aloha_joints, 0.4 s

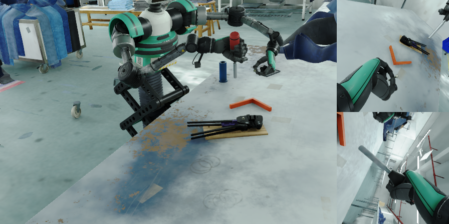R joints 67 33 -30 86 70 -42 -87, 745 -144 287, 94 3 -33, 2 99 15, 0, tips 37 65 102, 19 34 73, 5 33 73, -9 28 70, -21 27 69. L joints 97 50 -98 71 144 -59 4, 582 159 101, -50 -69 -52, -86 38 33, 0, tips 18 -40 106, 19 -54 108, 7 -45 63, -10 -43 56, -22 -41 51. Torso joints 174. Base. Camera 1503 -1265 720, -67 61 -43, 70 71 -9
[1.688, 0.879, -1.713, 1.234, 2.516, -1.030, 0.073, 0.00, 0.018, -0.040, 0.106, 0.019, -0.054, 0.108, 0.007, -0.045, 0.063, -0.010, -0.043, 0.056, -0.022, -0.041, 0.051, 1.168, 0.569, -0.528, 1.504, 1.230, -0.737, -1.517, 0.00, 0.037, 0.065, 0.102, 0.019, 0.034, 0.073, 0.005, 0.033, 0.073, -0.009, 0.028, 0.070, -0.021, 0.027, 0.069, 0.174, 0.000, 0.000, 0.000]

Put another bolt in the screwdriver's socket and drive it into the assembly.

[1.628, 0.981, -1.664, 1.437, 2.511, -0.864, 0.378, 0.00, 0.021, -0.057, 0.094, 0.023, -0.037, 0.094, 0.007, -0.045, 0.063, -0.010, -0.044, 0.055, -0.022, -0.042, 0.051, 1.188, 0.417, -0.559, 1.487, 1.273, -0.728, -1.445, 0.00, 0.034, 0.073, 0.097, 0.021, 0.044, 0.052, 0.005, 0.043, 0.055, -0.011, 0.039, 0.049, -0.022, 0.041, 0.047, 0.174, 0.000, 0.000, 0.000]
